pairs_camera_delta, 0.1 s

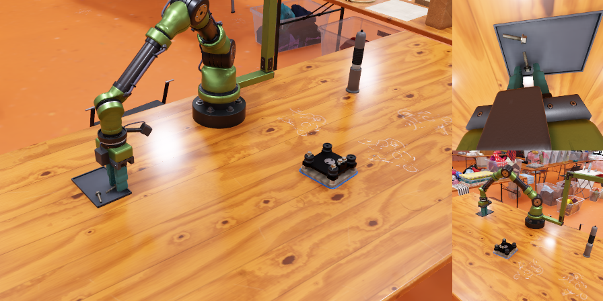R -275 82 1337, -1 84 54, -68 -40 61, 23. Camera 815, 1 -84 -54

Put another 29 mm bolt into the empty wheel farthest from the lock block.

position x=+0 y=+0 z=+0 rotation rx=+0.0 ry=+0.0 rz=+0.0 grip=-23
